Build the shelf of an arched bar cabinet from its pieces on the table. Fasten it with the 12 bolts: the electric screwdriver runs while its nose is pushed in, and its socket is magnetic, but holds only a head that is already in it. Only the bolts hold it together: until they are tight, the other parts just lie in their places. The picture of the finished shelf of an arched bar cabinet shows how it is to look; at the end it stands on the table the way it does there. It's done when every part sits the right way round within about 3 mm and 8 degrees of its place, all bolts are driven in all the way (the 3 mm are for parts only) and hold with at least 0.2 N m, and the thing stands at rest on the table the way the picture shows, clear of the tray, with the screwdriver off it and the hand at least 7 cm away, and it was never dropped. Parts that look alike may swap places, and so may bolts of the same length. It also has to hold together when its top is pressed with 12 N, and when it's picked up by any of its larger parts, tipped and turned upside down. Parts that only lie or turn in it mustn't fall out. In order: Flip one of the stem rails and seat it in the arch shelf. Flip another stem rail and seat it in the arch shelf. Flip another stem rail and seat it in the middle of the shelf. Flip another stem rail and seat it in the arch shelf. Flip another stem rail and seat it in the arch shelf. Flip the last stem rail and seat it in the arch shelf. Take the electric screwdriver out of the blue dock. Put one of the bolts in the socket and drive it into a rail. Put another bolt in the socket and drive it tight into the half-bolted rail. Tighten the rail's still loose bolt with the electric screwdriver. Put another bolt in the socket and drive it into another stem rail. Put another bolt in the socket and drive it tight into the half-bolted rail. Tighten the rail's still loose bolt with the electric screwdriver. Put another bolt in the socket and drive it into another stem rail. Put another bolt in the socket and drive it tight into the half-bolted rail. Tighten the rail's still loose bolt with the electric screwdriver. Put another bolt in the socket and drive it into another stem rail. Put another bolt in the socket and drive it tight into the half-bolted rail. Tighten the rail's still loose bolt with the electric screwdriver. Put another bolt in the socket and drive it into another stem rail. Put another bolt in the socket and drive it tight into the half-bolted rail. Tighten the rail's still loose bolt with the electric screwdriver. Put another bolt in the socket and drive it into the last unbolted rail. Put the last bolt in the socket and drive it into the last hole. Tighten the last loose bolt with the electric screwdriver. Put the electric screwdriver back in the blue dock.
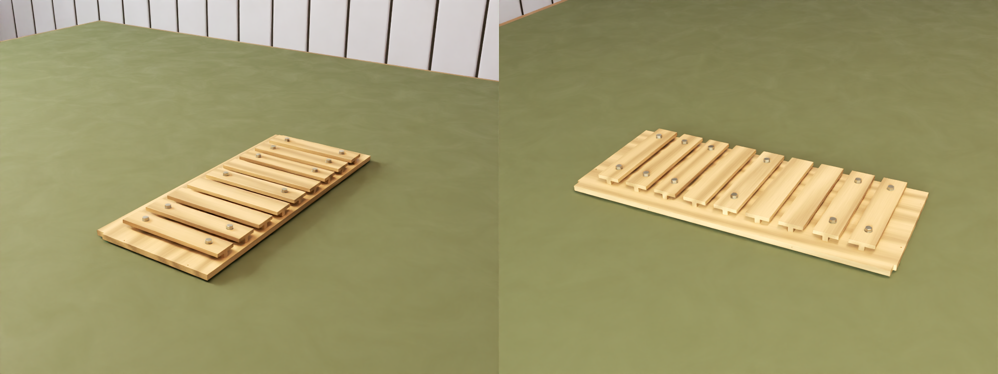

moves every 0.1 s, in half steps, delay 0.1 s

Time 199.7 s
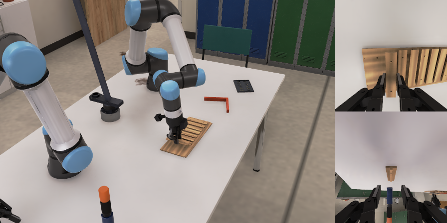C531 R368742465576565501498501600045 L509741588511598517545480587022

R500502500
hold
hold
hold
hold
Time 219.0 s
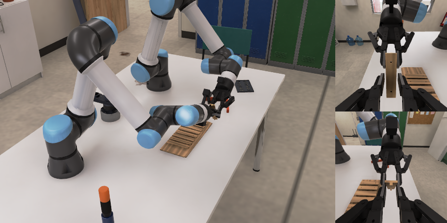C531 R546705590542542581589498455022 L550709598459543420411501545029

hold
hold
L500500500500500500495
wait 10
R500500500500500500515
R500500500500500500512
hold
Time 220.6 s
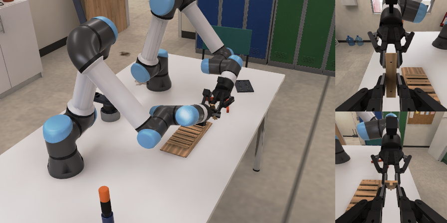C531 R546705590542542581589498455035 L550709598459543420411501545022

hold
hold
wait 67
R499498499 L501500501
R497494492 L502498504
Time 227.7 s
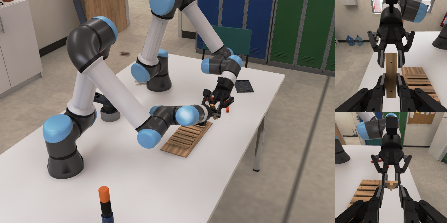C531 R546705590541542581589498455034 L550709598459543420411501545022

R490490481500502503500 L499498507503504497500
R481488467499506507500 L489502506507508490500
R470486452496512513525 L479508500513514482500
R460486434495518520500 L467518492520522475500
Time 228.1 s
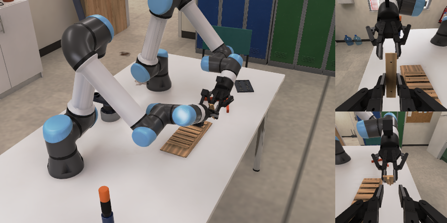C531 R542703585543543579588502452034 L548710599458548423413504549022

R449486425497526527500 L457524485525530469500
R443486420498532533500 L451526480528536466500
R439488416496536537500 L449528479528540463500
R437490417496540537500 L449530479525542463500
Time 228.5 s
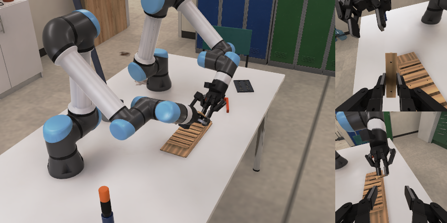C531 R531700568548554569574518435059 L539715596456569443429512570022

R437488417496542537500 L449528482524544465500
R437488414496542537500 L447528482524548465500
R437490414499542537500 L448528480524550465500
R436488416499546537500 L448530477524554465500
